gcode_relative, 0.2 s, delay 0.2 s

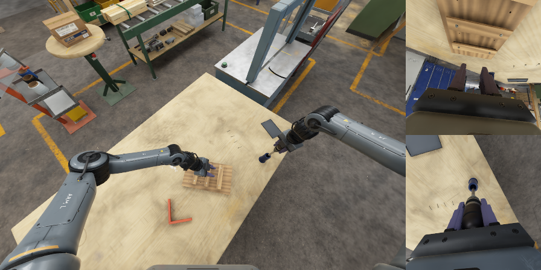R 479 -412 243, 0 1 -100, -91 -41 0, 35. L 372 -54 132, -12 -63 -76, 98 -18 0, 34. Base. Head 0 64. Camera 222 0 929, 44 0 -90, 0 -100 0

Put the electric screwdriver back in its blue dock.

T1 G91 G1 X0.6 Y-1.7 Z-26.1 A0.0 B0.0 C0.0 S0.0
